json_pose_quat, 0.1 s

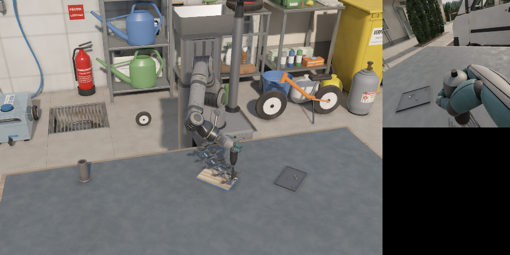R 509 -34 945, -20 80 -57, 98 19 -9, 0, tips 13 32 102, 16 41 102, 5 39 101. Base. Camera 1742 -602 1843, -82 24 -52, 27 96 1
{"arm": {"position": [0.509, -0.034, 0.945], "rotation": [0.380, -0.579, -0.671, -0.265], "gripper": 0.000, "thumb": [0.013, 0.032, 0.102], "index": [0.016, 0.041, 0.102], "middle": [0.005, 0.039, 0.101]}, "base": [0.000, 0.000, 0.000]}

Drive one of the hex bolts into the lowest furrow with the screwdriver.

{"arm": {"position": [0.508, -0.035, 0.942], "rotation": [0.381, -0.581, -0.669, -0.263], "thumb": [0.015, 0.047, 0.096], "index": [0.016, 0.033, 0.099], "middle": [0.004, 0.032, 0.097]}}
